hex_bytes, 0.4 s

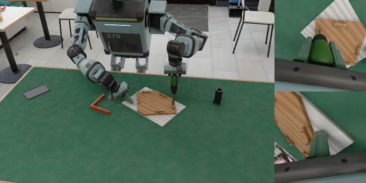R -70 971 1249, 65 76 -3, -76 65 3, 0. L 166 815 1179, -1 99 -10, -99 0 11, 36. Base. Camera 1752, -2 59 81, 100 4 0

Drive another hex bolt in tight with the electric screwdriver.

800800800800800800FFF800800800800800800CB4800800800
